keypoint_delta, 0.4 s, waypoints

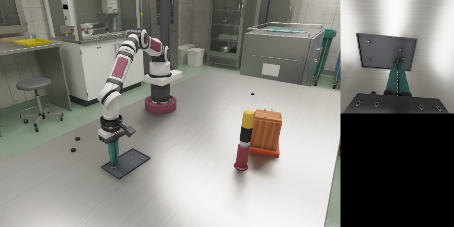R -198 513 698, -5 100 5, -64 0 -77, 2. Camera 530, 0 43 90, 100 0 0

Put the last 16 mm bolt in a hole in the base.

R501500506497500497503500504
